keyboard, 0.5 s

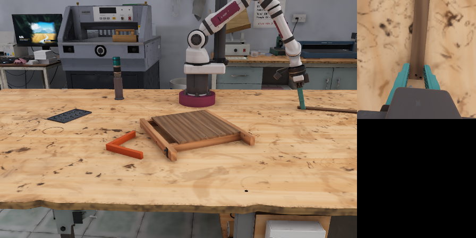R 536 368 1234, 25 96 -8, -28 0 -96, 27. Camera 384, 0 33 94, 100 1 0

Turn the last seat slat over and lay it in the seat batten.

> a10 r69 w4 i4 e5 j13 x1
